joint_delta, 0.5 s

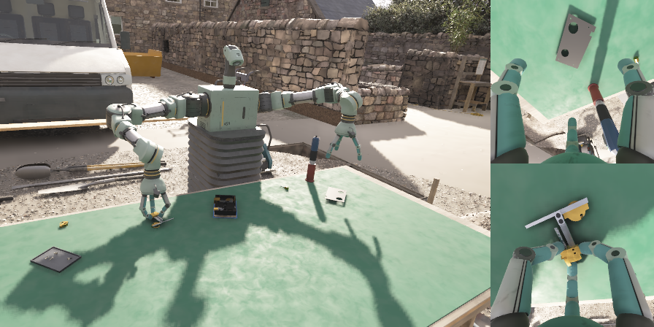R joints 86 77 -102 96 -118 82 -57, 437 -508 15, 9 0 -100, -60 -80 -5, 29, tips 0 -23 145, 17 10 145, -21 12 145. L joints 112 47 -108 85 -110 109 -90, 539 329 200, -1 0 -100, 0 -100 0, 142, tips 0 82 147, 71 -41 147, -71 -41 147. Torso joints 278. Base. Camera 1523 -789 650, -80 49 -35, 50 86 7

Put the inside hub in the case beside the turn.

R522505499510496525492486t500515494i488490494m517485490 L495502501505498494506500 T505
